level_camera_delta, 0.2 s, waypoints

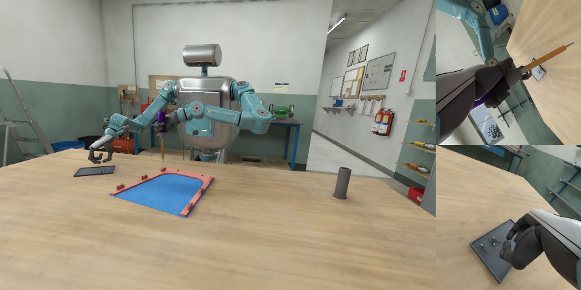R -515 322 853, 18 96 -23, -76 -1 -65, 0, tips 17 37 106, 19 57 108, 6 44 74. L -281 156 836, -65 37 -66, 70 -6 -72, 0, tips 66 -95 79, 21 -30 75, 5 -27 63. Base. Camera 353, 1 24 97, 100 -4 0

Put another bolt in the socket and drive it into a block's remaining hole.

R500500500t500500500i500500501m500500499 L508506493500500500501t499500501i500500492m500495495
